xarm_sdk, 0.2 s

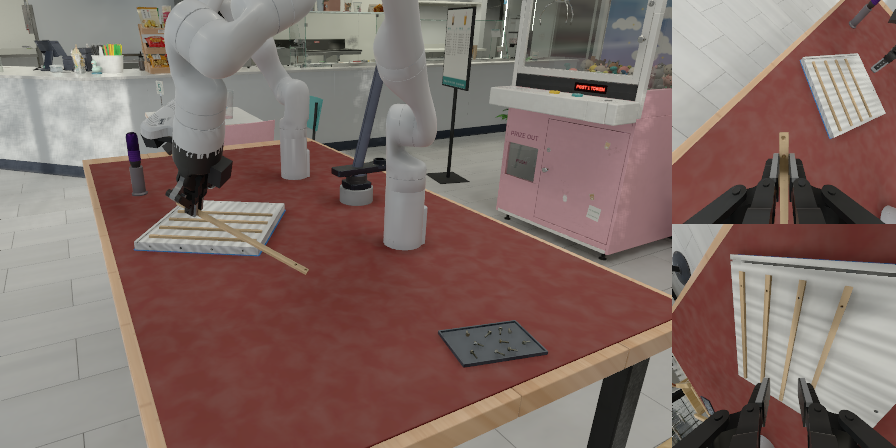R 437 -14 126, 0 52 -86, -37 -79 -48, 30. L 563 416 210, 1 -52 -85, -76 -56 34, 8. Camera 730 1251 489, -44 -82 -36, -88 47 0
right.set_servo_cartesian([436.5, -13.6, 126.2, -150.8, 10.9, -19.1])
right.set_gripper_position(300)
left.set_servo_cartesian([563.2, 416.0, 210.3, 158.6, -23.4, -44.5])
left.set_gripper_position(84)

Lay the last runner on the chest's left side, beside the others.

right.set_servo_cartesian([440.7, -11.5, 139.2, -142.3, 11.8, -14.9])
left.set_servo_cartesian([562.1, 389.7, 227.2, 149.5, -25.7, -35.7])
left.set_gripper_position(0)
